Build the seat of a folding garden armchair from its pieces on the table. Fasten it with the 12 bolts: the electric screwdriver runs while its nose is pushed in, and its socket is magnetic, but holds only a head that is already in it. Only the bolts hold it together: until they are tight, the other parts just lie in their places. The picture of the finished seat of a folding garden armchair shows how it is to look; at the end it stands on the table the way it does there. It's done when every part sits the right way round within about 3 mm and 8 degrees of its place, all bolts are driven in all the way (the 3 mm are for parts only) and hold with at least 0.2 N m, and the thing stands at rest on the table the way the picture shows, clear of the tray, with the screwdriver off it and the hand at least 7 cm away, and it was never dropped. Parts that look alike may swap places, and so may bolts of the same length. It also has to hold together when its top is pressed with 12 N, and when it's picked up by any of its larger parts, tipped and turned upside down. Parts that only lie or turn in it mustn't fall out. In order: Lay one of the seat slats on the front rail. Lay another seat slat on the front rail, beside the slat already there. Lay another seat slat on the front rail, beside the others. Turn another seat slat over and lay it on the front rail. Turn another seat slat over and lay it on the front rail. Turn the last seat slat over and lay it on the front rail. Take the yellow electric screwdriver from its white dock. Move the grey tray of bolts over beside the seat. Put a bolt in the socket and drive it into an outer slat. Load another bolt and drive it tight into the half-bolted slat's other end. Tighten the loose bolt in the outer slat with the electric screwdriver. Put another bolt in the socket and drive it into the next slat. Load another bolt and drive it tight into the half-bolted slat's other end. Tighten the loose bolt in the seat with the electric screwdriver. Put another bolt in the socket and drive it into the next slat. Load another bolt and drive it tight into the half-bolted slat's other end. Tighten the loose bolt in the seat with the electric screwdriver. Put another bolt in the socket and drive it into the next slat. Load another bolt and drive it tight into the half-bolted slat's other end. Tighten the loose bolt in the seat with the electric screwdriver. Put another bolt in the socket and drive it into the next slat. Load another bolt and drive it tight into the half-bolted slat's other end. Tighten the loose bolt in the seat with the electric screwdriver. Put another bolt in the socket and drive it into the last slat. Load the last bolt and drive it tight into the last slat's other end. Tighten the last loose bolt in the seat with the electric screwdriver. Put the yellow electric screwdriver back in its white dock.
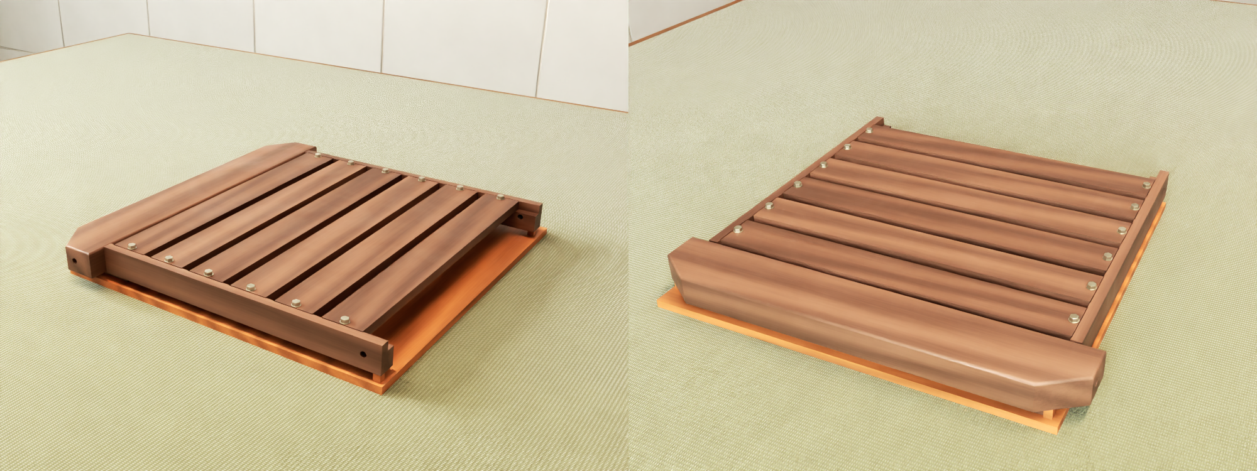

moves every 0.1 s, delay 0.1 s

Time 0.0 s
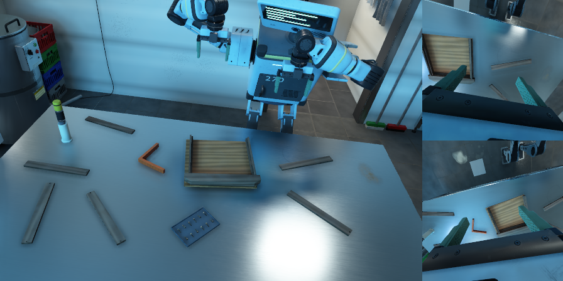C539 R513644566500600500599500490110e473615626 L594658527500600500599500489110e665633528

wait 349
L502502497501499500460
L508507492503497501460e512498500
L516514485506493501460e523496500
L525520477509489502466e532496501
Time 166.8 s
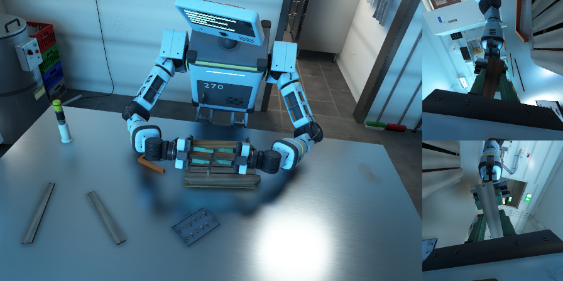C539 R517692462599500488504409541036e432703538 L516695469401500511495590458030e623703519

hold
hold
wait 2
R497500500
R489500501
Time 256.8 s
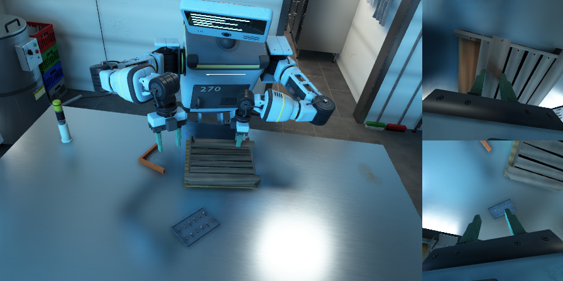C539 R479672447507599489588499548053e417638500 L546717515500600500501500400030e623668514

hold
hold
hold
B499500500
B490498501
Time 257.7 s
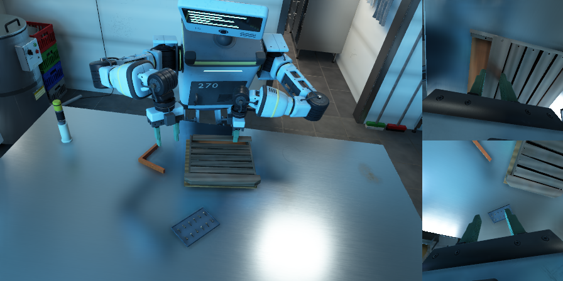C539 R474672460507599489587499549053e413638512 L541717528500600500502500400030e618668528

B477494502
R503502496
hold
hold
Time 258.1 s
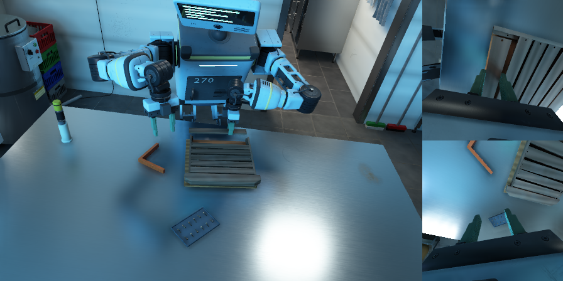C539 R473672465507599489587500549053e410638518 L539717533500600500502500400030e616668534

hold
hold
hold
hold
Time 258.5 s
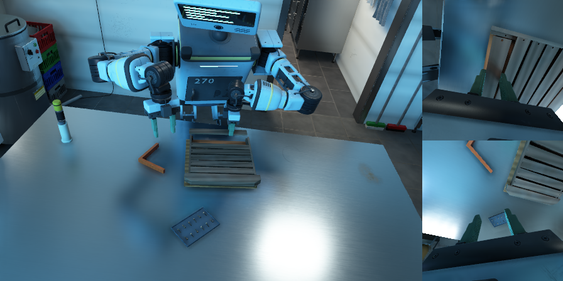C539 R473672465507599488587500549053e411638517 L539717533500600500502500400030e616668533

hold
hold
hold
hold
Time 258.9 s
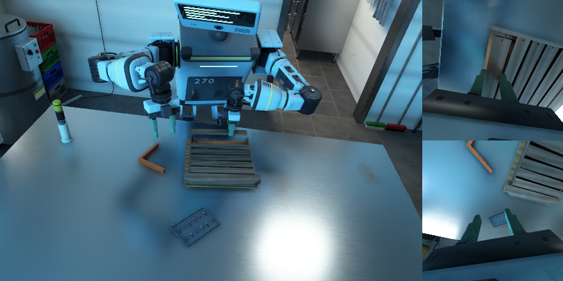C539 R473672465507599488587500549053e410638518 L539717533500600500502500400030e616668533

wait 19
L501505500500500501500
L504514500500500503500
L505519500500500504500
L504518500500500503500
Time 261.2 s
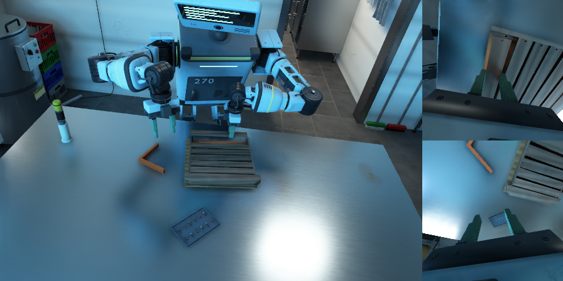C539 R473672465507599488587500549053e410638518 L541722533497600500502500400030e619671536

L503514500500500502500
L501511500
L502507500
L504503501
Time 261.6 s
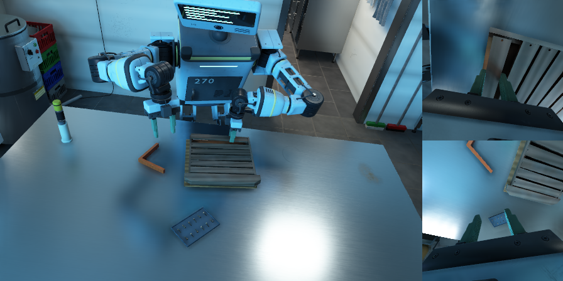C539 R473672465507599488587500549053e410638518 L541727533495600500502500400030e621674538

L504501501
L501501500500500499500
L501502500500500498500
L501503500500500497500
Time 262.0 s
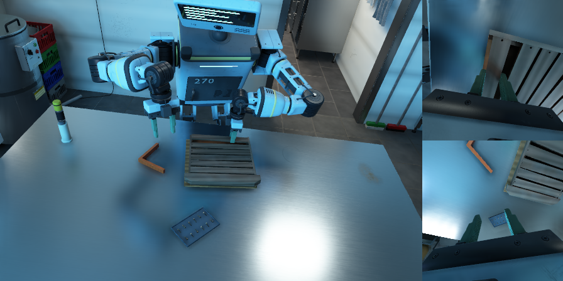C539 R473672465507599488587500549053e410638518 L542728533497600500502500400030e621674538

L501504500500500497500
L500504500500500498500
L500503500500500499500
hold
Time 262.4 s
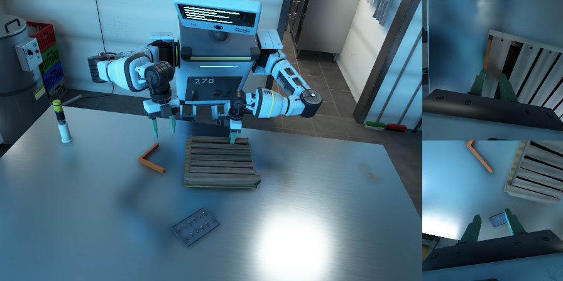C539 R473672465507599488587500549053e410638518 L542728533499600500502500400030e619674537

hold
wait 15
L500503500500500499515
L500503500500500499506
hold
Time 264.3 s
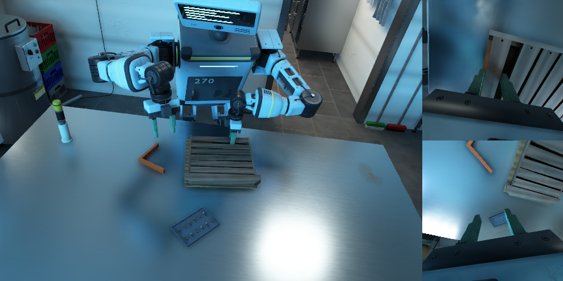C539 R473672465507599488587500549053e410638518 L542729533500600500502500400036e619675537

hold
hold
hold
L496499500498500500500
L489498500496500500500
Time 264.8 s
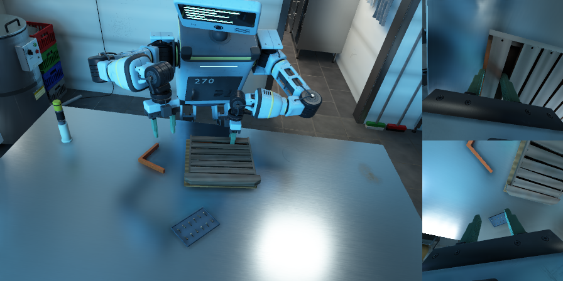C539 R473672465507599488587500549053e410638518 L542729533500600499502499400036e618675537

L481498499492500500500
L473497499489500500500
L472497499488499500500
L477497499490499500500
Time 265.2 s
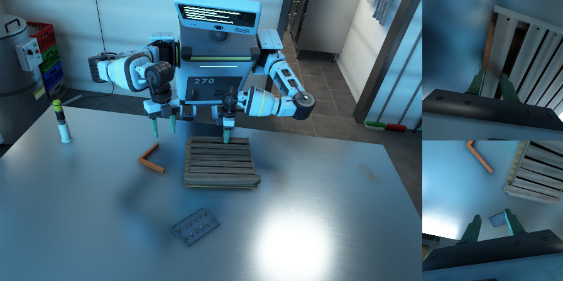C539 R473672465507599488587500549053e410638518 L532728533500599485503485401036e608676532

L486497498494500500500
L494498496
L499500494499500500500
L500500493
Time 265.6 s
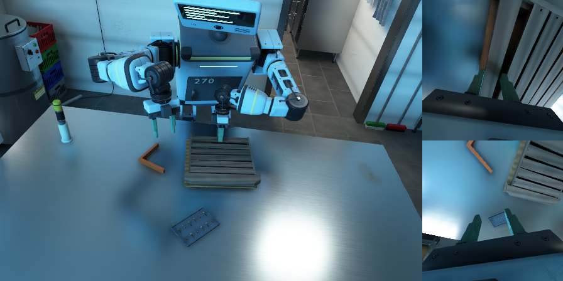C539 R473672465507599488587500549053e411638518 L528727532500598479503479402036e604675530

L500500494
L500500495
hold
L501500499
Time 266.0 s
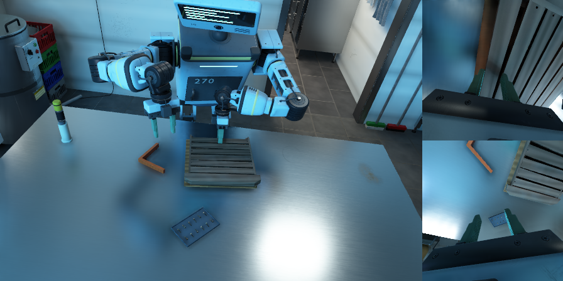C539 R473672465507599488587500549053e410638518 L528727530500598479503479402036e604675530

L501497500
L501492501e501492498
L506487501503500500500
L514484501506500500500
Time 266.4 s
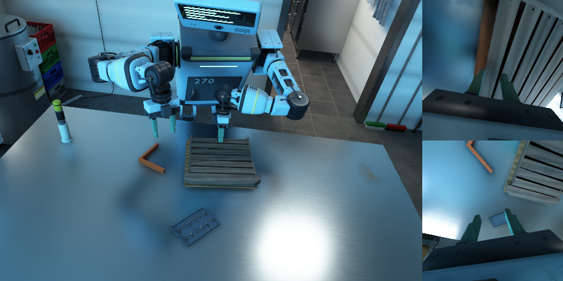C539 R473672465507599488587500549053e410638518 L529724530500598480503480402036e605672530

L523481500509500500500
L529478500511500500500
L528479500511500501500
L522484500509500501500
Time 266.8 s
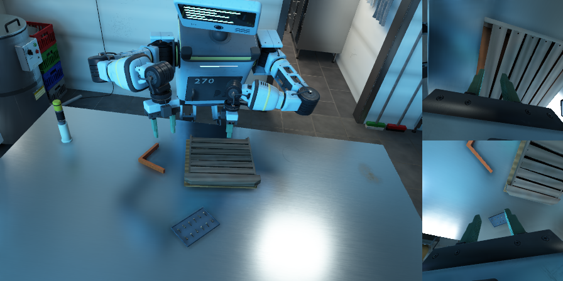C539 R473672465507599488587500549053e410638518 L540715530499600495503495400036e617668534

L514490500506500500500
hold
L501499500
hold
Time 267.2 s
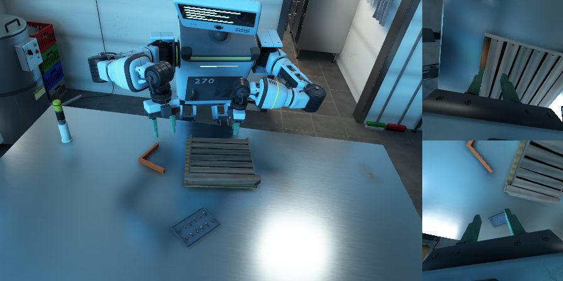C539 R473672465507599488587500549053e410638518 L544712530500600500503500400036e620666535

hold
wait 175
B500500497
B501501490
B502502478
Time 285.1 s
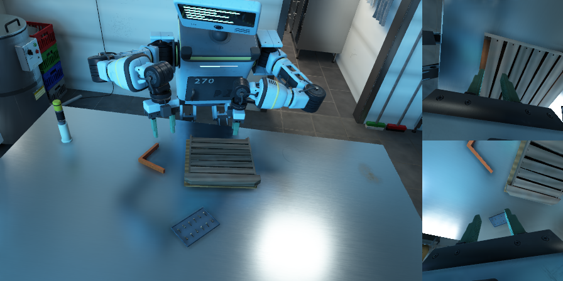C539 R470672466507599488588500548053e410638519 L542712529500600500501500400036e619666534

B504504466
B505505455
B506505446
B506506438
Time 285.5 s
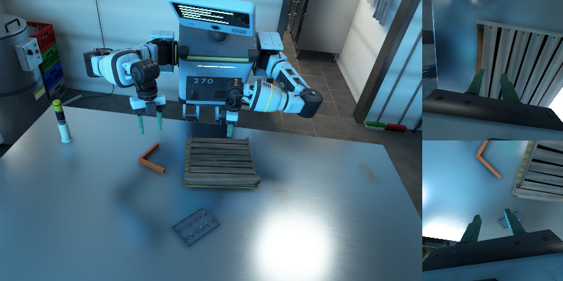C539 R455672471505599488593500537053e400638531 L534713525500600500489500401036e610666520

B507507431
B507507426
B508507422
B508508421
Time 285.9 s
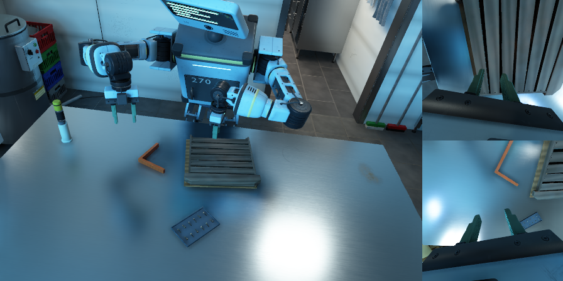C539 R428672484503599487599500516053e388638555 L517713520500600500468500405036e591666498

B508508421
B508507423
B508507427
B507507433
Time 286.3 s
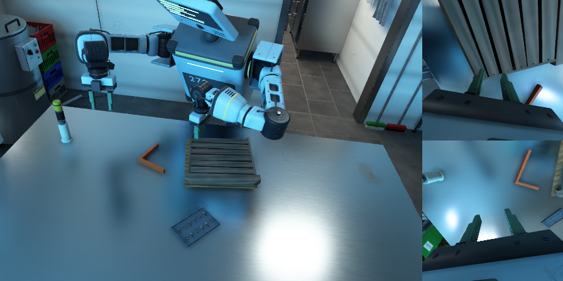C539 R404672504500599486600499493053e382638582 L499713519500600500447500415036e566666481

B506506440
B505505448
B504504458
B503503469
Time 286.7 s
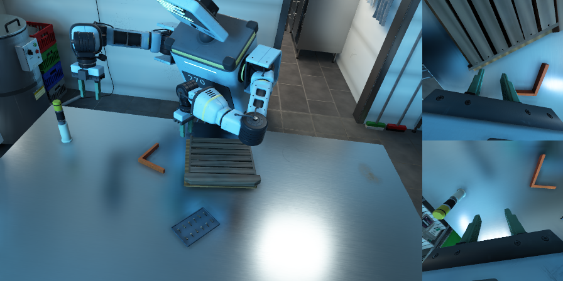C539 R390672522497599487597499476053e381638602 L486713521500600500433500425036e547666472

B502502481
B501501492
hold
hold
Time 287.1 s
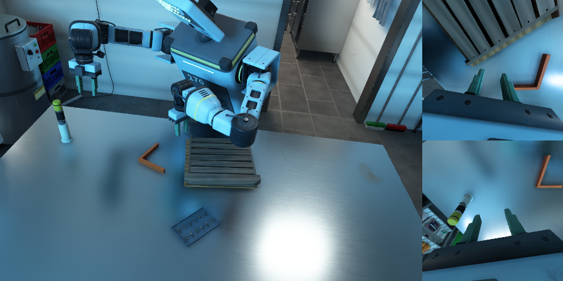C539 R388672525497599487597500474053e381638606 L484713521500600500432500427036e542666471

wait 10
R498500500500501500508
R491501501501503500500
R481503501502505499500
R470505502503508498500
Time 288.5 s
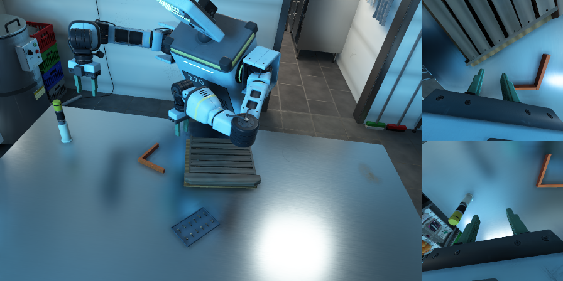C539 R384672525497599488595499470061e381639606 L484713521500600500432500427036e542666471

R462507502504511498500
R459508502504512499500
R458508502505512499500
R458508502504512498500
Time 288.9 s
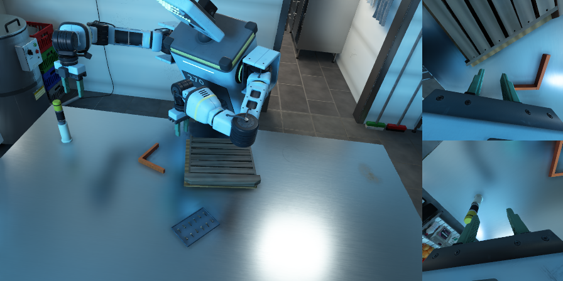C539 R367675526499600495589499455061e381640603 L484713521500600500432500427036e542666471

R461507502504512498500
R469505502503509499500
R479503501502506500500e504495489
R489501500
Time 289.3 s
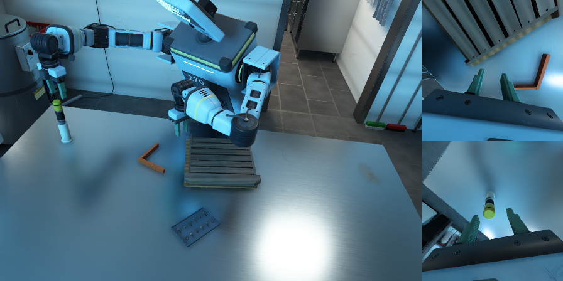C539 R354678527501600500582499443061e383640597 L484712521500600500432500427036e542666471

R497500500500501501500
R500502500
hold
hold
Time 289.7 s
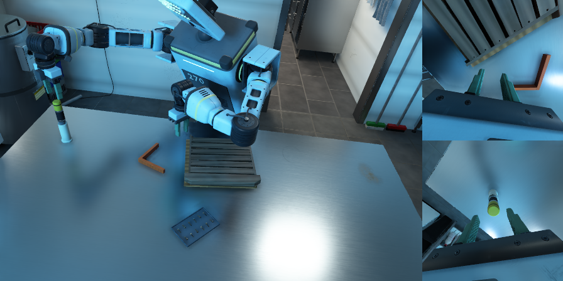C539 R353678527500600500581500442061e383639596 L484713521500600500432500427036e543666471

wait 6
R500501500
R500506499
R500513499
R500522499
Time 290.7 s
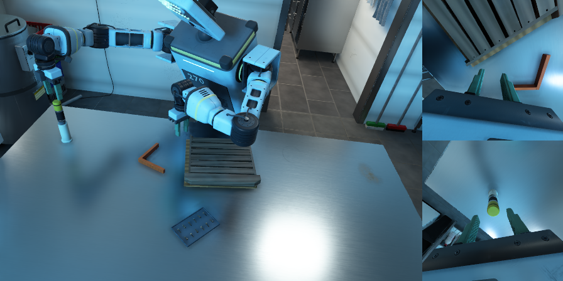C539 R353680527500600500581500442061e383640597 L484713521500600500432500427036e543666471

R500529499
R500532499
R500531499
R500527500
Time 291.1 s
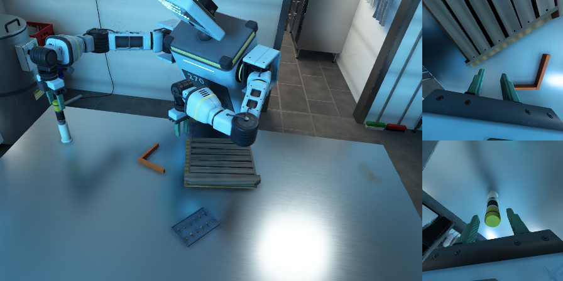C539 R353695527500600500581500442061e382647598 L484713521500600500432500427036e543666471

R500522500
R500516500
R500512500
R500507500
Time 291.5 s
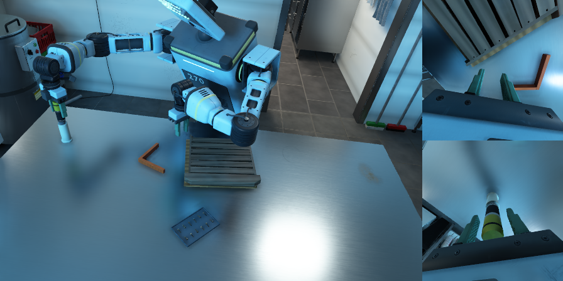C539 R353701527500600500581500442061e382650598 L484713521500600500432500427036e543666471

hold
hold
R500499500500500500460
R500499500500500500460
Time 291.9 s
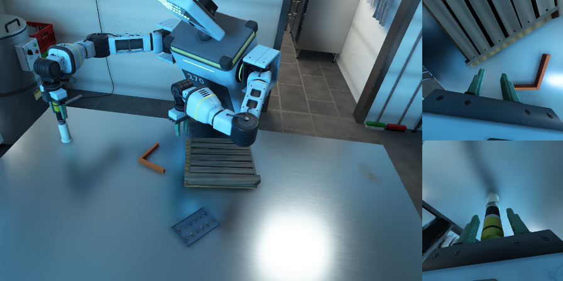C539 R353702527500600500581500442055e382651598 L484713521500600500432500427036e543666471

R500500500500500500460
hold
hold
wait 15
R500496500e500494499
